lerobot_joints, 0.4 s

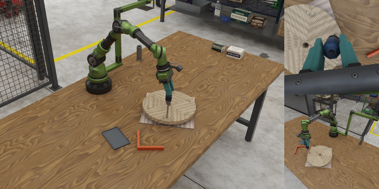R joints -12 33 -24 70 2 77 123, 554 3 224, 28 12 -95, 36 -93 -1, 31. Camera 1272 -1065 1079, -53 63 -57, 76 65 2
{"j1.pos": -12.5, "j2.pos": 33.0, "j3.pos": -24.5, "j4.pos": 70.4, "j5.pos": 2.2, "j6.pos": 76.6, "j7.pos": 123.0, "grip.pos": 33}

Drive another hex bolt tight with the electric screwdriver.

{"j1.pos": -12.6, "j2.pos": 33.1, "j3.pos": -24.4, "j4.pos": 71.3, "j5.pos": 2.7, "j6.pos": 75.3, "j7.pos": 123.3, "grip.pos": 0}
